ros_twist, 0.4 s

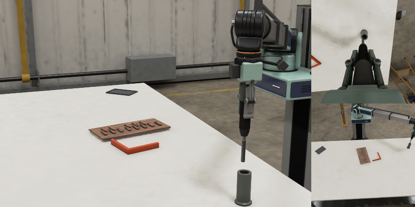R 658 763 263, 1 0 -100, 15 99 0, 29. Base. Camera 1272 1816 601, -31 -91 -26, -95 33 -1

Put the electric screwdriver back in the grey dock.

twist: {linear: {x: -0.003, y: 0.009, z: -0.026}, angular: {x: 0.00, y: 0.00, z: 0.01}}
gripper: {position: 0.000}
cmd_vel: {linear: {x: 0.000, y: 0.000}, angular: {z: 0.000}}
